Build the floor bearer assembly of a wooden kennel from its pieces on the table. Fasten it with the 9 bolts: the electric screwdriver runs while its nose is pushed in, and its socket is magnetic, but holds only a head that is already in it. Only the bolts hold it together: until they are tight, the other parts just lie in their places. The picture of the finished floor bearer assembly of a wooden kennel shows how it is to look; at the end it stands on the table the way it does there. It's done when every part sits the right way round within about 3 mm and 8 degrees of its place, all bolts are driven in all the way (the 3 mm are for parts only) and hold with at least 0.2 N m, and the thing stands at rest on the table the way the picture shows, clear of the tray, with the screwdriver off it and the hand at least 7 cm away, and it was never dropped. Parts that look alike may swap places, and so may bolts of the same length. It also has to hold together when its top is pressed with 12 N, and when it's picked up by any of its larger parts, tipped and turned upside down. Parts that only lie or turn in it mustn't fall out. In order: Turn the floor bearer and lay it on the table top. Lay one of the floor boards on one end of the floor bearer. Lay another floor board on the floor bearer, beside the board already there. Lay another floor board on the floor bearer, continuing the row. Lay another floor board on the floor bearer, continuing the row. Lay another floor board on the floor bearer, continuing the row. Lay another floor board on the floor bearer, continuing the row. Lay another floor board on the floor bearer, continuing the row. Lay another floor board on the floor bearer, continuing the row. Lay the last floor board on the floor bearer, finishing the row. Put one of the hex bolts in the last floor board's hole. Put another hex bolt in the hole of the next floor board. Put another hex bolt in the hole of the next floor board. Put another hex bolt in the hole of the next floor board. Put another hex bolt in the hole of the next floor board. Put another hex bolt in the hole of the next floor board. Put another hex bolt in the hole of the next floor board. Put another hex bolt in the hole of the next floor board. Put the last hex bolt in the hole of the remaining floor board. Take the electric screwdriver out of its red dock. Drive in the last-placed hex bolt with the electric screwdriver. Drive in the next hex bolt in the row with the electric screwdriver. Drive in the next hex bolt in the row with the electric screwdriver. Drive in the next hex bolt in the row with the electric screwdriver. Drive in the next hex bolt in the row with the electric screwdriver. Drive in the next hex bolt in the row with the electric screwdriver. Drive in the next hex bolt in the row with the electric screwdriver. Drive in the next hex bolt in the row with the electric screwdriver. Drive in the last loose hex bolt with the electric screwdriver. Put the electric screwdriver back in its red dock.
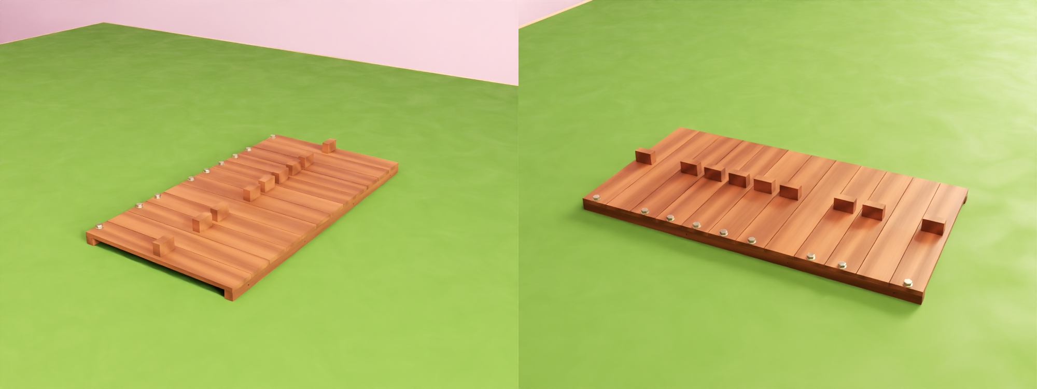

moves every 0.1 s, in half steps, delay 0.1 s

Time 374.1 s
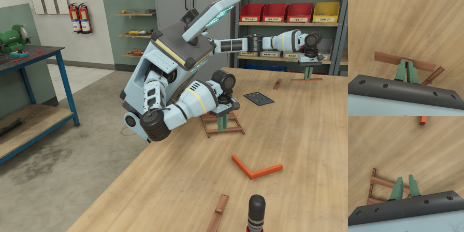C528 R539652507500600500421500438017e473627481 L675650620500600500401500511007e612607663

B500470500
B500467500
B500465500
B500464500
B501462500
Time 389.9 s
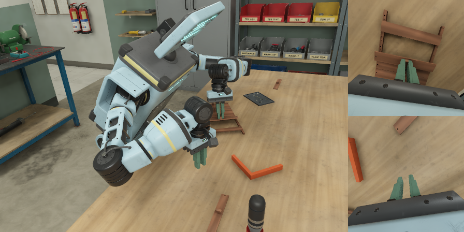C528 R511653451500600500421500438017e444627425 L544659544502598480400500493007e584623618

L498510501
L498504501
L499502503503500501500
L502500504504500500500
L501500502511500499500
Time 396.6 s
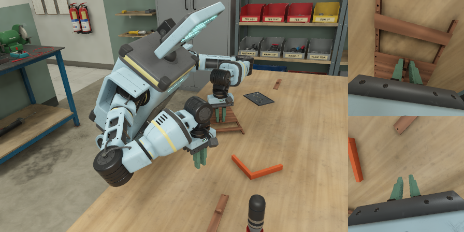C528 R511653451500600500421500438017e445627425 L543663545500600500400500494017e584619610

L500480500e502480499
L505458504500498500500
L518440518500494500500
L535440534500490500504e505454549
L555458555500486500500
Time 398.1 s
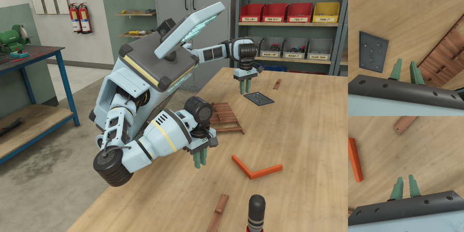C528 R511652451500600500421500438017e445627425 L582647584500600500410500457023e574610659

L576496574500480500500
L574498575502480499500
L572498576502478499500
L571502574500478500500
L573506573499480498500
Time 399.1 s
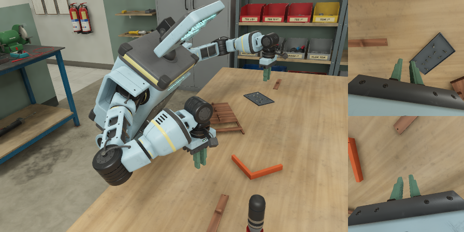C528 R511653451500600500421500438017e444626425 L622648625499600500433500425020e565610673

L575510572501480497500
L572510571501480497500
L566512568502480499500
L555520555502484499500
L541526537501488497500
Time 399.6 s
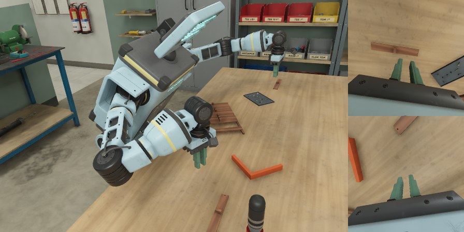C528 R511652451500600500421500438017e444626425 L640651644499600500449499414020e569610668

L522528518
L508524503
L503514496
L501504497
hold
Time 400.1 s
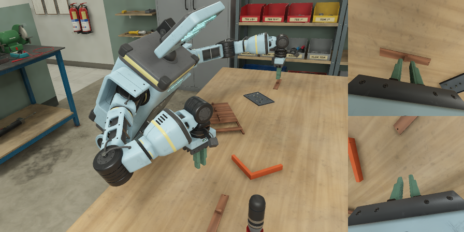C528 R511653451500600500421500438017e444627425 L646657649500600500453500411020e571611665

hold
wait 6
L500510500
L501524502
L501530502
L498526501
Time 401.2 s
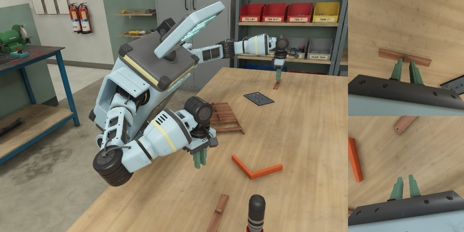C528 R511653451500600500421500438017e444627425 L646659649500600500453500412020e571612665

L498522501
L500518500e500498500
L500512500
hold
hold
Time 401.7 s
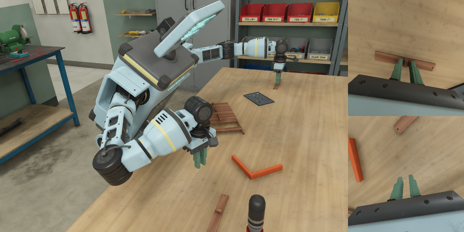C528 R511652451500600500421500438017e444626425 L646665649500600500453500412020e570613665

L500500500501500502480
hold
L500500500500500500500
hold
hold
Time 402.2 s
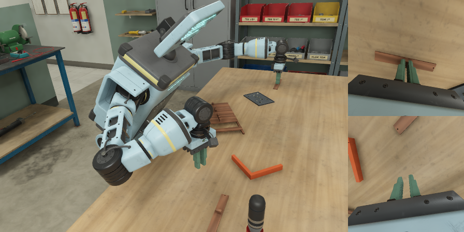C528 R511653451500600500421500438017e444626425 L646665650500600501453500412007e571613665

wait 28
L500496500
L502478499
L498458496500504500500
L485442483500516500500
L469438466501534502500
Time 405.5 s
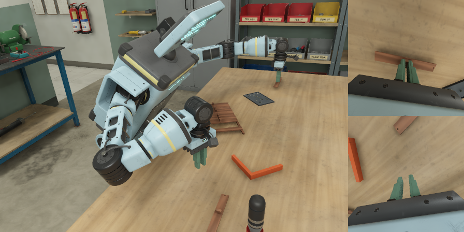C528 R511653451500600500421500438017e444626425 L646660649500600500452500412007e571612665

L450454447502556504500
L439478432503574505500
L432490427504580503500
L430492424504582503500e488496517
L430492424504582503500
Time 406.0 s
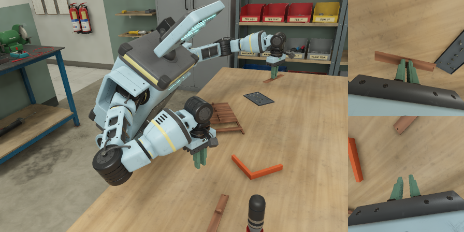C528 R511653451500600500421500438017e444626425 L633650635499600503414501448007e567610670

L430492424504582503500
L430490424504582503500
L428494424504582503500
L430494424503582501500
L432494424504580498500e513492482
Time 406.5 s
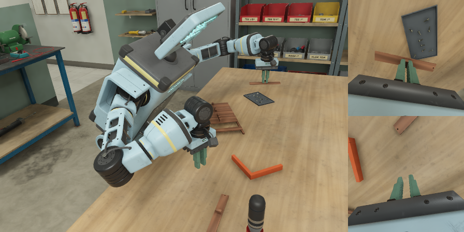C528 R511652451500600500421500438017e445627425 L614648615502600507403501522007e567610671

L432494423504580498500
L432494423504582498500
L430500424504582498500
L427502423501582497500
L430502424501582497500
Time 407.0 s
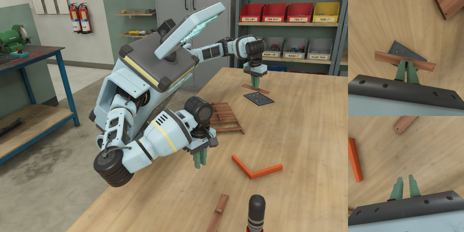C528 R511653451500600500421500438017e445627425 L595647594510599507445500583007e572609664

L430502424501582497500e526496453
L431504425501580497500
L431506425498582496500
L432508424498582496500
L432506424498582496500e523502435
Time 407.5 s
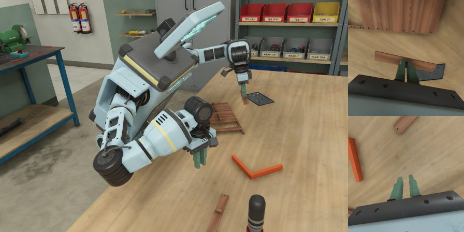C528 R511653451500600500421500438017e445627425 L576648574515599497518500598007e579609650

L430510424496582497500
L430510424496582497500
L431510425496580497500
L430508424495580498500e510506423
L435510430496576500500
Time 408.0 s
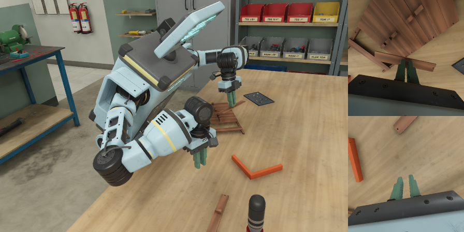C528 R511653451500600500421500438017e444626425 L558650553511598484581500558007e584611630

L444512439496568500500
L459522454496550500500
L474530471498532501500
L488532486500516500500
L495526496
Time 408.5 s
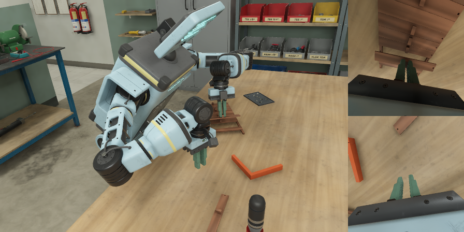C528 R511653451500600500421500438017e444626425 L544655539501598478600501508007e584615615

L498514501
hold
hold
hold
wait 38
L500506500
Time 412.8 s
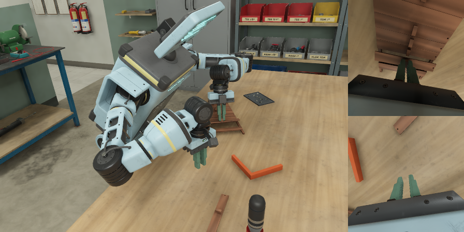C528 R511653451500600500421500438017e444626425 L544659538501598478600500506007e584617615

L502512499499500498500
L502514499
L499512498
L498508501
L499504503
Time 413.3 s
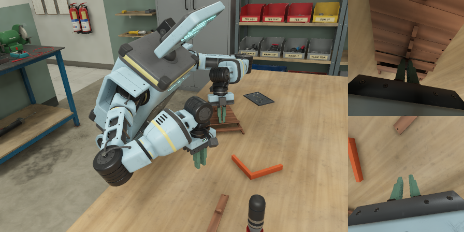C528 R511653451500600500421500438017e444626425 L544661538502597478600500506007e584619615

L499502503503500501500
L499502503507500501500
L501502502512500501500
L500502500518500500500
L500504500521500501500
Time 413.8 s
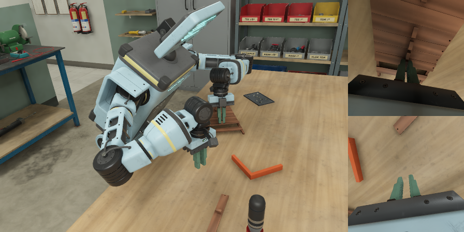C528 R511653451500600500421500438017e444626425 L544662539501599484600500506007e584618613

L500504500521500501500
L500506500516500501500
L500508500509500500500
L500508500504500500500
hold
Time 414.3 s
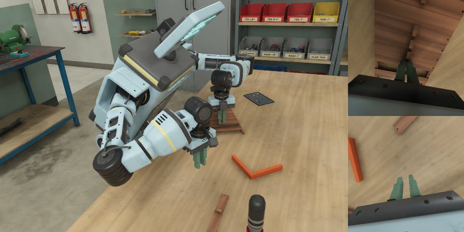C528 R511653451500600500421500438017e444626425 L544663538500600498600500506007e583617605

hold
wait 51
R501500497500500500504 L501506502500500500514
R503498483500494500500e495490498 L501506502500500500510
R508494462500488500500e489478496 L501504502
R515488436500480500500e487464493 L501488502
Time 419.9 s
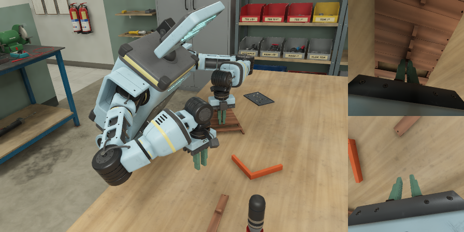C528 R511652449500600500422500437021e444626424 L544663538500600499600500506007e583617605

R517486415500474500500e487458493 L502466504500498500500e503476501
R520488402499470498500 L510442515500486500500
R521492400499468498500 L523428531500470500500
R522500401499466498500 L540442556500450500500
R522504401497468499500 L554462576500434500500
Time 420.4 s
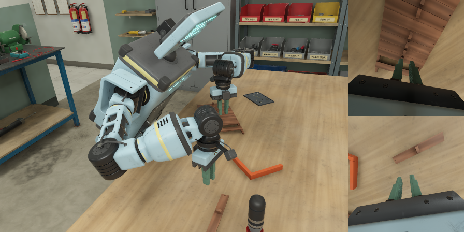C528 R516650424500600501442501418021e443619423 L547650543501600499598500521017e584610609

R516516418498474501500 L559474585500428500500e499482608
R514528439498480501500e514500502 L561476585501426502500
R507532465499488498500 L561478585501424502500
R503526487 L560484586503422501500
R500520500 L560492586503424501500
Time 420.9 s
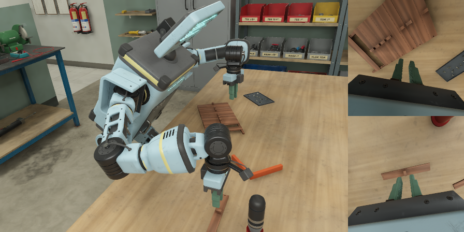C528 R519654408500600501458501409021e447619424 L562644564501600499567501574017e583605637

L562492587500424500500
L562496587500424500500
L561500585503424501500
L553502574503432501500
L545502562500444500500
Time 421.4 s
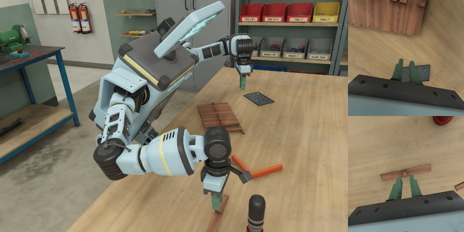C528 R519656408500600500458500409021e446620424 L579643589500600500496500600017e573606662

L533502546500460500500
L520500530502474499500
L512500514502486499500
hold
hold
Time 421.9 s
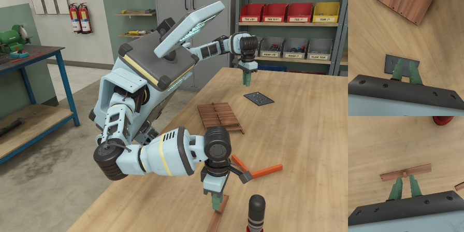C528 R519657408500600500458500409021e446620424 L586643598500600500468500595017e567607670

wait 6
R500502500
R503514501
R505526502
R504530503
R504526503
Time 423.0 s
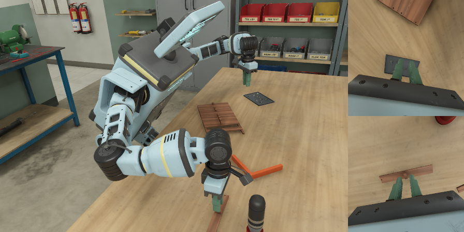C528 R520658408500600500458500409021e446621424 L586643598500600500468500595017e567607670

R501522502498500501500
R500518500
R500510500
hold
hold
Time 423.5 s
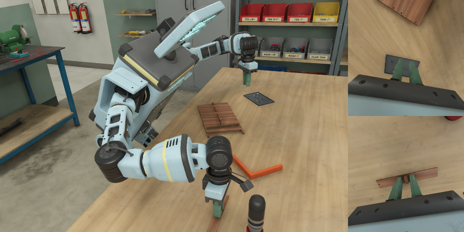C528 R520665409500600500458500409021e446622424 L586643598500600500468500595017e567607670

R500500500500500500479
hold
hold
hold
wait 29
R500494500
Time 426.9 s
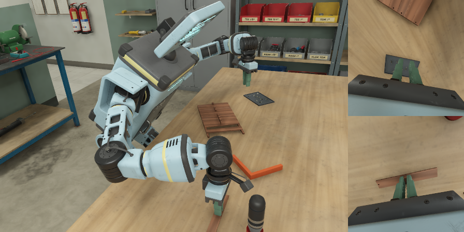C528 R520665409500600500458500409007e446622424 L586643598500600500468500595017e567607670

R500474500
R503454505500502500500
R506440526501506502500
R511438553501512502500
R516458580502520504500e519480497
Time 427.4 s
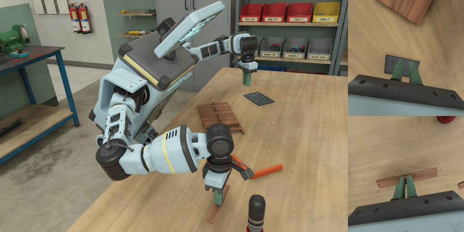C528 R521654412499600500455500411007e448620424 L586643598500600500468500595017e567607670

R519478598505526504500e521474498 Le499494503
R519488605505526504500e527476500
R519488607505526504500e532476502 L500498500
R519490607505528504500e538482505
R521488608505528504500e544478507
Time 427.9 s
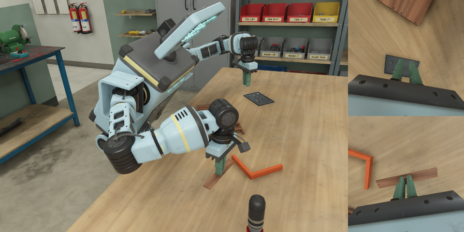C528 R525649436497600502438499421007e454614424 L586643598500600500468500595017e567607670

R521492608505528504500
R520496606505528504500
R520498606505526502500
R520500606505526502500e558498518
R520502606505528502500
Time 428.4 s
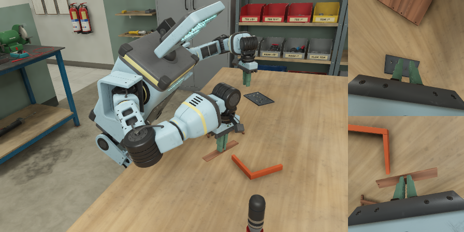C528 R532647467495600507419500442007e468612427 L586643598500600500468500595017e567606670

R520502606504528503500
R521504608506528504500
R521506608505528502500
R521508608505526502500
R520510606505526502500
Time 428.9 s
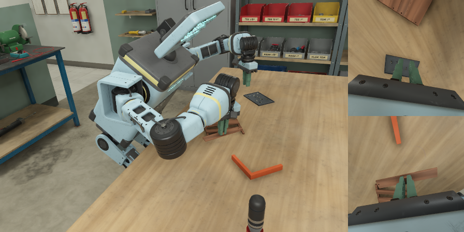C528 R537648496495599512407500464007e487613435 L586643598500600500468500595017e567606670

R522512605507528501500e562500547
R520514602504528500500
R519512598504526500500
R517514590504522500500
R514520567504516500500
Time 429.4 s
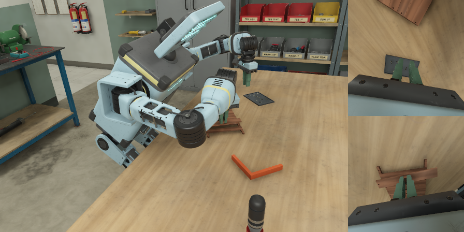C528 R543651524498598518401500488007e504613448 L586643598500600500468500595017e567606670

R508528543504510500500
R503530519502506499500
R500526504
R497516499500500500500
hold
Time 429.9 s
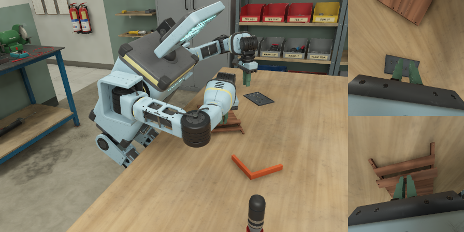C528 R544658532499598519400500495007e509617454 L586643598500600500468500595017e567606670

hold
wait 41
R502504499
R503510501
R501514502501498502500
R501514502
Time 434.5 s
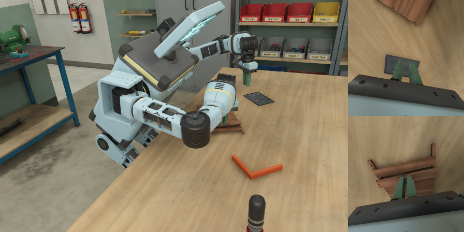C528 R544659532499598519400500495007e509618454 L586643598500600500468500595017e567606670

R500510500500500500500
R499504498
hold
R501500497496500500500
R501502497488500499500
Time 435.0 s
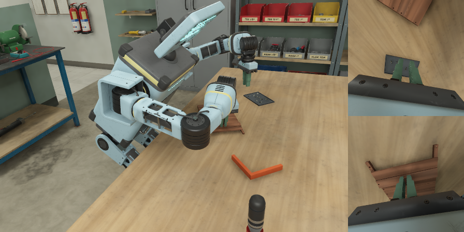C528 R544661532499598520400500494007e509619454 L586643598500600500468500595017e567606670

R500502500481500498500
R500504500479500497500
R500504500479500499500
R500504500484500499500
R500506500488500499500
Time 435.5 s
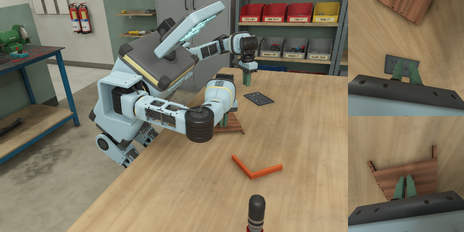C528 R544662532500600506400500494007e513615459 L586643598500600500468500595017e567606670

R500508500
hold
hold
hold
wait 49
R500506500500500500515
